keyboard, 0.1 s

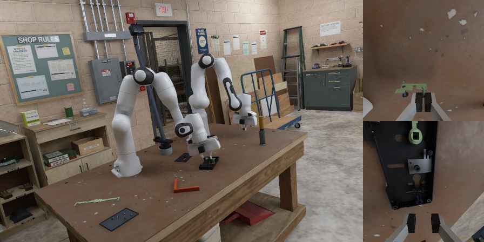R 81 571 1505, 19 97 -17, 90 -24 -35, 24. L 433 570 2041, -14 99 -3, 74 8 -67, 3. Camera 643, -3 21 98, 99 13 0

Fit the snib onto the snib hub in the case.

R> d3 r6 w2 i1 e1 l1 z26 L> a13 r6 s13 k2 e8 j1
